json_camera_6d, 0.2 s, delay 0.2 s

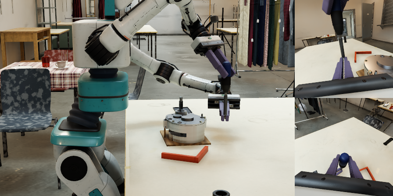R 297 -91 1581, 48 80 -36, -74 15 -66, 34. L 295 73 1631, -13 41 -90, -99 -3 13, 5. Base. Camera 519, -1 -98 -21
{"right": {"position": [0.297, -0.091, 1.581], "rotation": [0.472, -0.587, -0.658, -0.737, 0.147, -0.659], "gripper": 0.034}, "left": {"position": [0.295, 0.073, 1.631], "rotation": [-0.031, -0.910, -0.412, -0.991, -0.025, 0.131], "gripper": 0.005}, "base": [0.000, 0.000, 0.000]}

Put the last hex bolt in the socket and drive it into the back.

{"right": {"position": [0.297, -0.091, 1.582], "rotation": [0.469, -0.583, -0.664, -0.742, 0.148, -0.654], "gripper": 0.024}, "left": {"position": [0.294, 0.070, 1.629], "rotation": [-0.033, -0.914, -0.405, -0.991, -0.022, 0.130], "gripper": 0.000}, "base": [0.000, 0.000, 0.000]}
